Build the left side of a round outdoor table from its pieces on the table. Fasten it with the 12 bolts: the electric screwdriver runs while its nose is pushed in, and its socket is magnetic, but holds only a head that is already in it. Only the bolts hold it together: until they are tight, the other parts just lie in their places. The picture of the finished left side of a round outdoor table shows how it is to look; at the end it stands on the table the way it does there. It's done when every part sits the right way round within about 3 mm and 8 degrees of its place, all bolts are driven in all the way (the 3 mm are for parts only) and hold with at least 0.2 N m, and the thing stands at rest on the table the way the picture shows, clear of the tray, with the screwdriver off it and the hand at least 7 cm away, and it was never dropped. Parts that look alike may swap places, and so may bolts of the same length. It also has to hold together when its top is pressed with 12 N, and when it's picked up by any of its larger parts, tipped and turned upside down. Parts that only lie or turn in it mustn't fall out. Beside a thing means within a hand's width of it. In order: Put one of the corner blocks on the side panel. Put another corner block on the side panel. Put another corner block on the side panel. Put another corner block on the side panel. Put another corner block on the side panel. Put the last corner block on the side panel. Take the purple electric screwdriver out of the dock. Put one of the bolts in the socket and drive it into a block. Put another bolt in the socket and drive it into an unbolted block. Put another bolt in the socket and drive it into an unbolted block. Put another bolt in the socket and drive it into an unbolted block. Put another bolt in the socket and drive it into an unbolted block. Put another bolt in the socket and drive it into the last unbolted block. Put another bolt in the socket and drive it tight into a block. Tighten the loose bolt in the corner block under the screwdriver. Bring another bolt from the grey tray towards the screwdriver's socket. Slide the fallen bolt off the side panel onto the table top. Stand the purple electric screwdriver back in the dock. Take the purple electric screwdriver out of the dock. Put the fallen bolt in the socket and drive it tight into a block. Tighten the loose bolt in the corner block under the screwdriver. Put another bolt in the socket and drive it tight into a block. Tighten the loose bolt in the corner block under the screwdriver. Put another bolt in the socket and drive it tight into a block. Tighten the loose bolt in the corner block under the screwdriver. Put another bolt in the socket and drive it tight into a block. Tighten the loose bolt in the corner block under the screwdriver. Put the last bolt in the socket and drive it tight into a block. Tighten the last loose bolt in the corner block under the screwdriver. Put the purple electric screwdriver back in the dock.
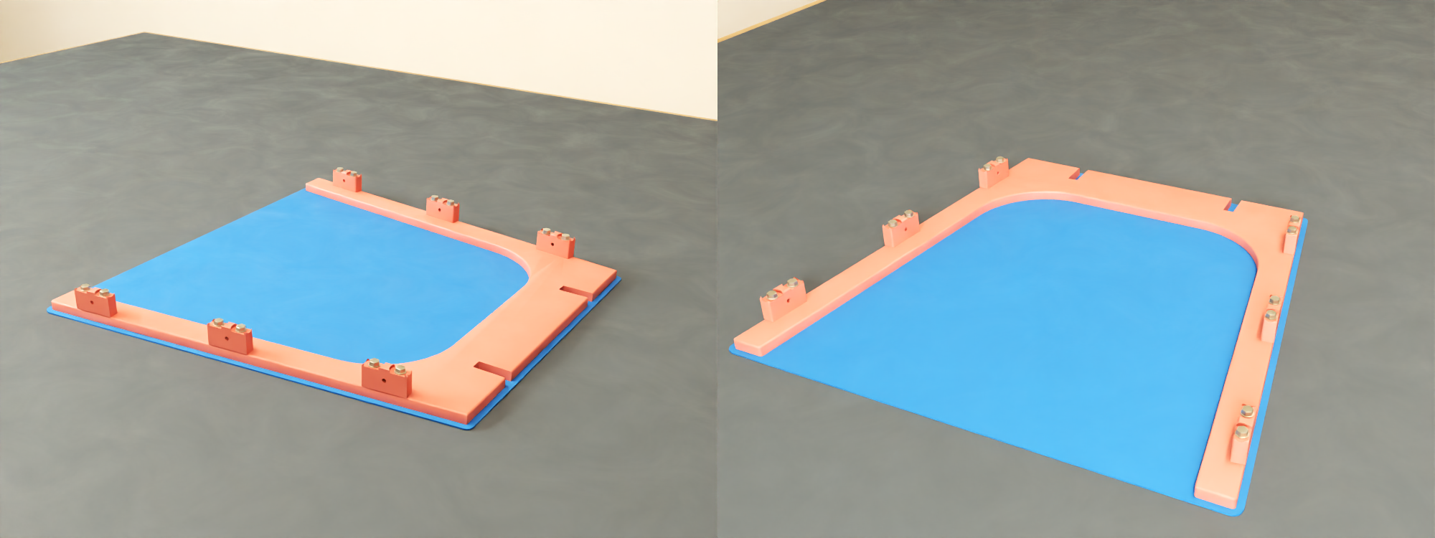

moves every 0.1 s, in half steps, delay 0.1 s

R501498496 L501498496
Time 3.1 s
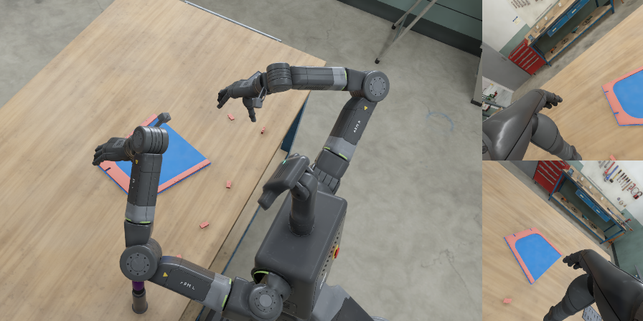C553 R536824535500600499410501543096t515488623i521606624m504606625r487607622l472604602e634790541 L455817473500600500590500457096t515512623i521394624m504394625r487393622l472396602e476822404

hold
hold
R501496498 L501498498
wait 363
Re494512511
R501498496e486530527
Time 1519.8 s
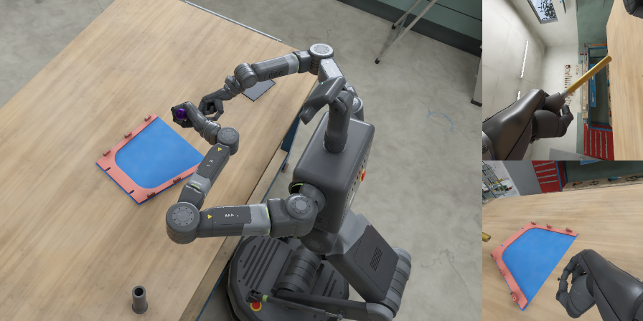C553 R515886574489568427410524536000t518541604i519554606m507545563r490543556l478542551e617848628 L483839535409540504517547413000t536437603i520465571m505466571r491470567l479471565e501835439

R479484475474474510500 L516564521496490492500e499530548
R487488481481482508500 L520552526498494496500
R493490484486488504500 L517538527
R496492489492492501500 L512528520
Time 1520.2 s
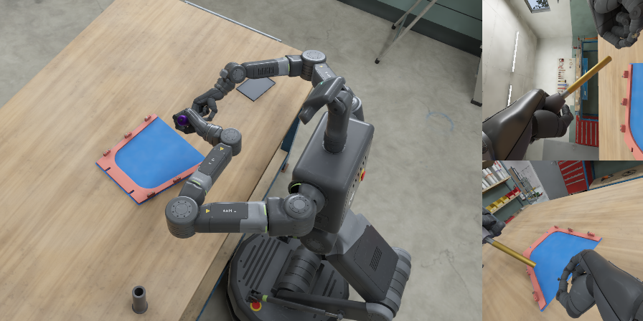C553 R511882569500552415404523514000t518541604i519554606m507545563r490543556l478542551e612854625 L485852539411545496526544414000t536437603i520465571m505466571r491470567l479471565e501842448

R498494493496494502500 L507516513i501492486
L505510507
R501500496 L505504504
hold
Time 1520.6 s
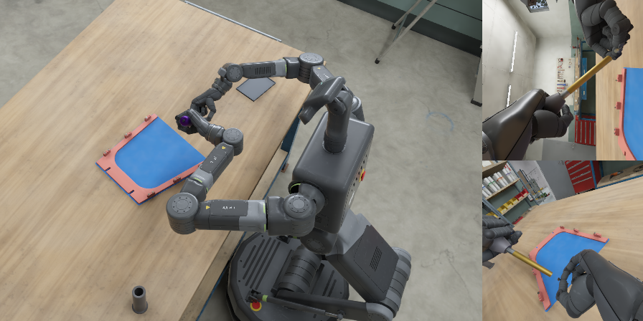C553 R510881567504549413403522508000t518541604i519554606m507545563r490543556l478542551e610856624 L487857542411545496526544414000t536437603i520465571m505466571r491470567l479471565e501845452

L501498498
R500498497 L501498498
L501498498501500498500
R501496498 Ll500490482
Lr498489485
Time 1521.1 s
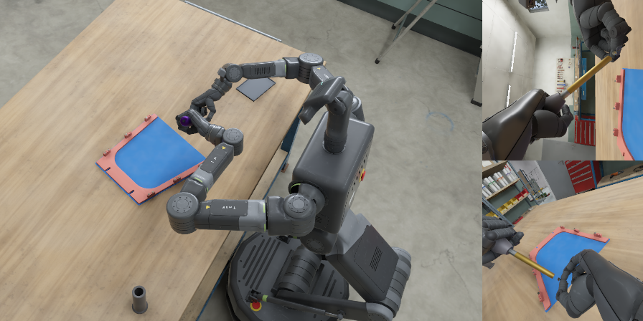C553 R510881567504549413403522508000t518541604i519554606m507545563r490543556l478542551e609856624 L487857543411545496526544414000t536437603i520465571m505466571r491470567l479471565e501845452

Ri503488492
hold
hold
Rt504514491
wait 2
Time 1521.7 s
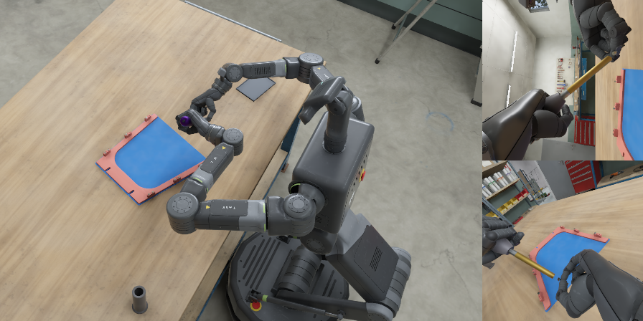C553 R510881567504549413403522508000t518541604i519554606m507545563r490543556l478542551e610856624 L487857543411545496526544414000t536437603i520465571m505466571r491470567l479471565e501845452

hold
hold
Lr499489486
hold
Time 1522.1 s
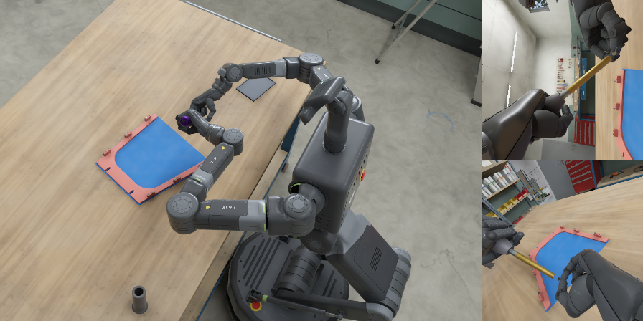C553 R510881567504549413403522508000t518541604i519554606m507545563r490543556l478542551e610856624 L487857543411545496526544414000t536437603i520465571m505466571r491470567l479471565e501845452

hold
hold
L507496498500498503500
L517496498504494508500i501492485
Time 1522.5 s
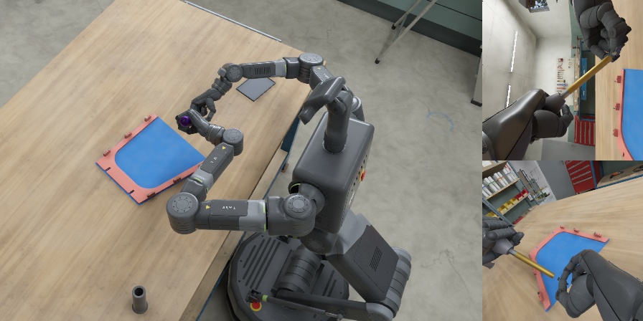C553 R510881567504549413403522508000t519541604i519554606m507545563r490543556l478542551e610856624 L487857543411545496526544414000t536437603i520465571m505466571r491470567l479471565e501845452

L517498498504494508500
L510498500
L503498500
L503500500
